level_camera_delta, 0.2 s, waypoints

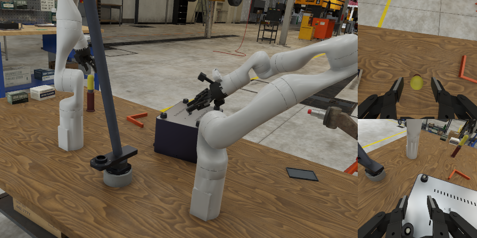R 91 393 1221, -76 63 14, 9 -12 99, 41. L -434 388 1689, 22 87 45, 90 0 -44, 57. Camera 627, 3 35 94, 100 -10 0

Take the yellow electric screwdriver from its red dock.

R482500508501496482500 L500499500
